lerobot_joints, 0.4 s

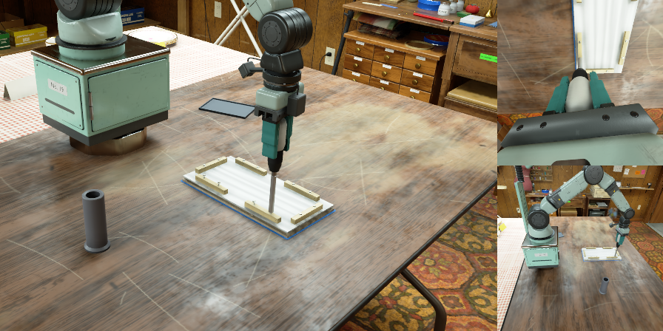R joints -5 47 -4 88 4 45 -8, 546 -12 174, 0 -1 -100, -12 99 -1, 35. Camera 1155 -823 655, -57 68 -46, 75 66 5
{"j1.pos": -4.8, "j2.pos": 47.1, "j3.pos": -4.1, "j4.pos": 88.5, "j5.pos": 3.5, "j6.pos": 44.8, "j7.pos": -7.6, "grip.pos": 37}

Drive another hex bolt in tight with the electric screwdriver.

{"j1.pos": -4.8, "j2.pos": 47.4, "j3.pos": -4.0, "j4.pos": 88.6, "j5.pos": 3.6, "j6.pos": 44.6, "j7.pos": -7.7, "grip.pos": 26}
